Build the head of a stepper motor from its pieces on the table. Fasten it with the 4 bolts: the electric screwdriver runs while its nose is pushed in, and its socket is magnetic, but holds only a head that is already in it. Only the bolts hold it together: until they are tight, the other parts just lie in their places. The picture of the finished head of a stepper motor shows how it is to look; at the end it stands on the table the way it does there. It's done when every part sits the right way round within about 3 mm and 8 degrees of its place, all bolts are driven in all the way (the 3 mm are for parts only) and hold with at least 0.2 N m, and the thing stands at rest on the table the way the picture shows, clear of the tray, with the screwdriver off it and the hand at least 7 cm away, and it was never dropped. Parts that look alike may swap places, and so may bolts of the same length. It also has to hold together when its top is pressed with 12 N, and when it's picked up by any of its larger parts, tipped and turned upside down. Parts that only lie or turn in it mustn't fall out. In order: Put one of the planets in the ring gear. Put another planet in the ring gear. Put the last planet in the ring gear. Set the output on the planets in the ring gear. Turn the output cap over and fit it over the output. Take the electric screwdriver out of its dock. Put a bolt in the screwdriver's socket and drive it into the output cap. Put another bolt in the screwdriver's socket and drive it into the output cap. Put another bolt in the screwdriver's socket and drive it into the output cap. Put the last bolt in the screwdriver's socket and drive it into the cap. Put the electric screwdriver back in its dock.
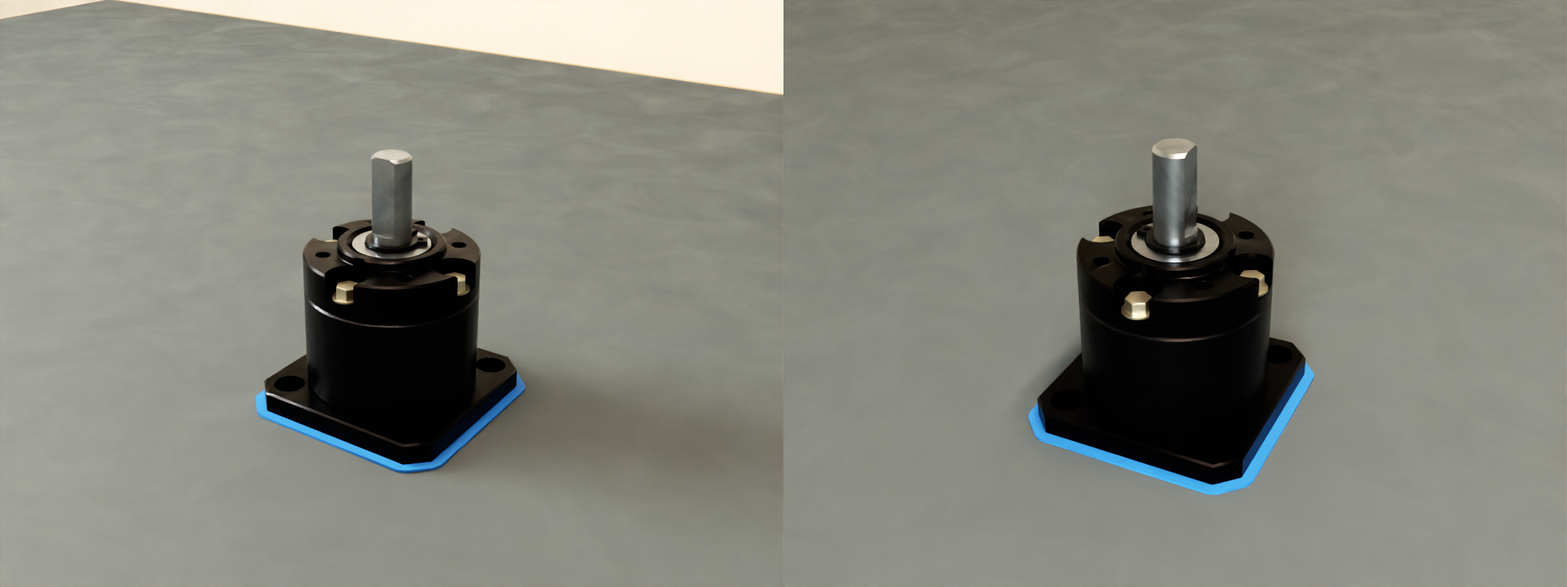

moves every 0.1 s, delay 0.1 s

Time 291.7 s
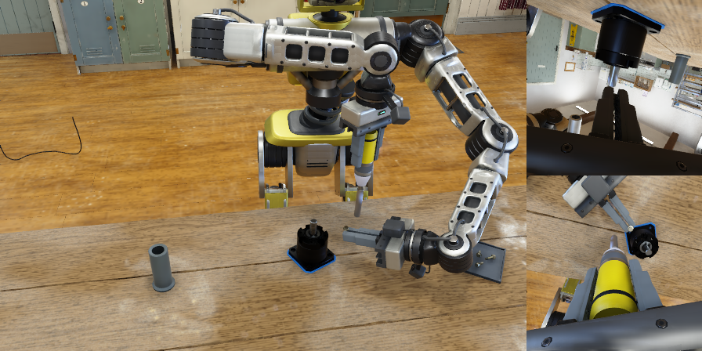C535 R546630446500600502418501443035e476574459 L540671440414521547452500412004e620635474

R500499500500515500500 L504499505500500501500
R500499500500522500500e501492503 L509498509501500501500
R500499500500524501500 L512497513501500502500
R500498500500519501500 L513497513501500501500
R500499500500509500500 L511498511501500501500
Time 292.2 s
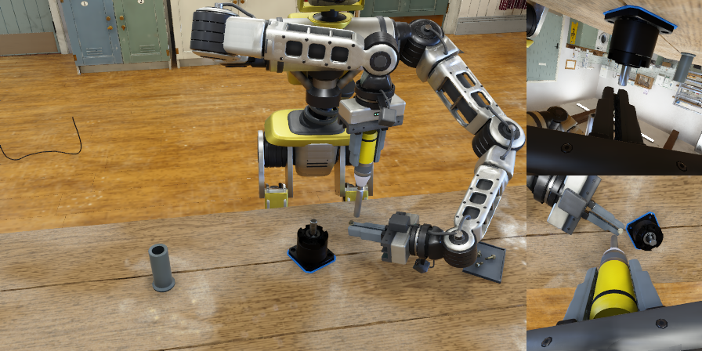C535 R546630446500600502404500472035e476571460 L544670445414519547452500412004e625635476

R500499500 L507498507
R500499500500500500500
L500499501
hold
hold
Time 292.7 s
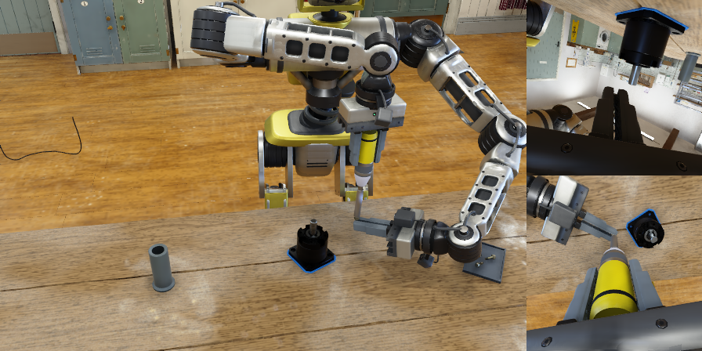C535 R546630446500600502403500476035e476571460 L546670447414518547452501412004e629635479

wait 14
L500498499
L500497499
L500497499
hold
L501499500
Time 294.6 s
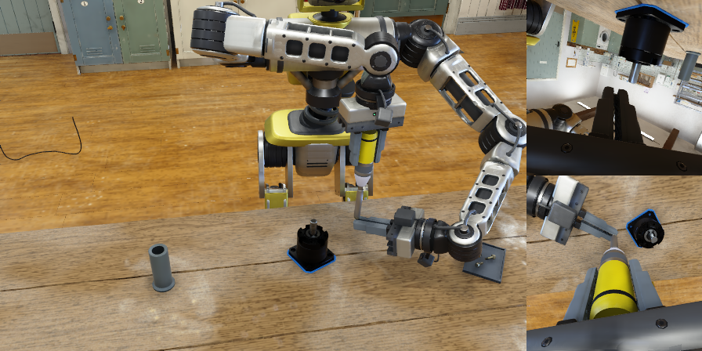C535 R546630446500600502403500476035e476571460 L546669447414518547452501412004e629635479

L501499501
L500499501
L499500500
L499500500
L500499500
